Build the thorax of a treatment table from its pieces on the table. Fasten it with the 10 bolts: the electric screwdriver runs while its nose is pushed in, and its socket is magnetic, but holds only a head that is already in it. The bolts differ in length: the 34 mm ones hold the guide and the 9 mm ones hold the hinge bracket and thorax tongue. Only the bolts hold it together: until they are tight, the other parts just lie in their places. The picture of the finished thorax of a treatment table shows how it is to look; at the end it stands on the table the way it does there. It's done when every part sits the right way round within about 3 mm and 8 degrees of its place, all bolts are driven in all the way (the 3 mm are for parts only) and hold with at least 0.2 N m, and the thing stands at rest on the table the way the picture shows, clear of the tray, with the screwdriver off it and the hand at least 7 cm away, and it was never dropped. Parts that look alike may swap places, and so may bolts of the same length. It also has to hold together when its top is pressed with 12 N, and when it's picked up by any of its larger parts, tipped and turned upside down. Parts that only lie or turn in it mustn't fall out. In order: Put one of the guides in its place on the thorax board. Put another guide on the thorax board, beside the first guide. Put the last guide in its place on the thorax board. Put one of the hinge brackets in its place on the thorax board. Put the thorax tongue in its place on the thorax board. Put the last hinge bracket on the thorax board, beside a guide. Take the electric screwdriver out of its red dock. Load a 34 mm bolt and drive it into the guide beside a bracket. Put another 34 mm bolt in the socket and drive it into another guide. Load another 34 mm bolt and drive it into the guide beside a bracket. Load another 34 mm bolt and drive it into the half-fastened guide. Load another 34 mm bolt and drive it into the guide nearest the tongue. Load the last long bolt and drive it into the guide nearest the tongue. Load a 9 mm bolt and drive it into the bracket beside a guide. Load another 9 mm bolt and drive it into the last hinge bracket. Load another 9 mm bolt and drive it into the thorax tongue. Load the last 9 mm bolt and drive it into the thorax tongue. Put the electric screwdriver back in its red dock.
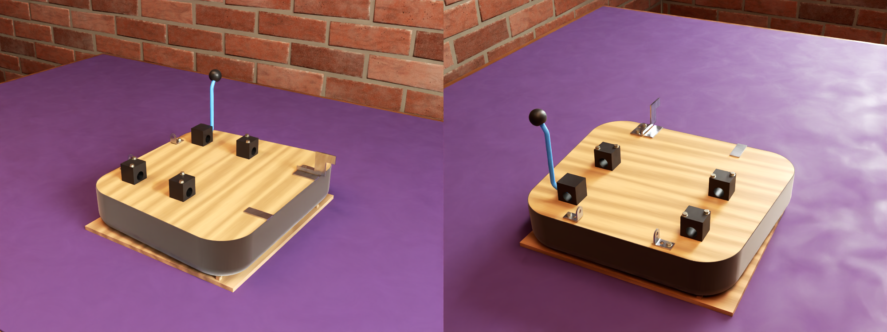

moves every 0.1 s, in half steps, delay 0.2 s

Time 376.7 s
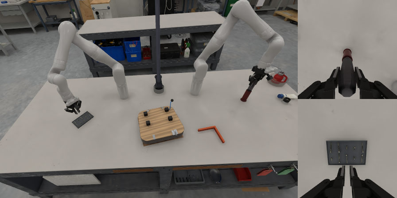C545 R348711434501600500436500423011e367577488 L693687472500600499405500469031e636565507

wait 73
L500500500
R500510502500496500500 L500488500
R500526504500494500500 L500472500
R502544504500490500500 L500448500
R500550502500490500500 L504428502
R502544500500492500500 L502416502
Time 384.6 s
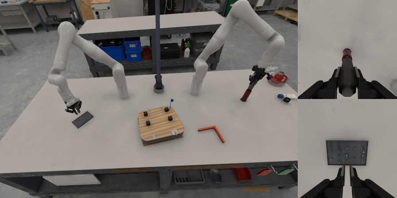C545 R348714434501600500438501422011e365578487 L693685473500600499405500469031e635564507

R500530500 L502410502
R500514498 L502410500e473492505
L502408500
L486414495500500502500
L467422485
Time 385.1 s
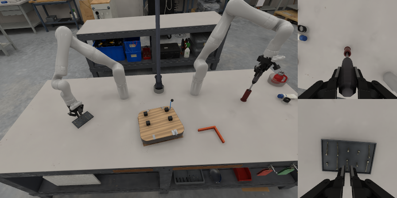C545 R348723434501600500442501418011e360583483 L693667473501600499405500469031e626561507

L441446470500502504500
L418468460499504506500
L402488454501504508500
L402490454501504508500
L400494454499504508500
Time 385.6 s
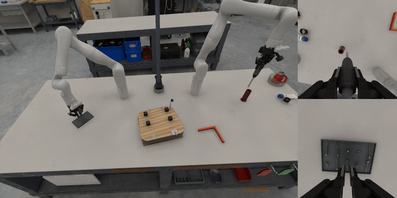C545 R348723434500600500442500418011e361583483 L684648469498600499405498470031e615558505

L402494456499504508500
L400492456499504508500
L400490458499504508500
L400490458499504508500
L404494454499504508500
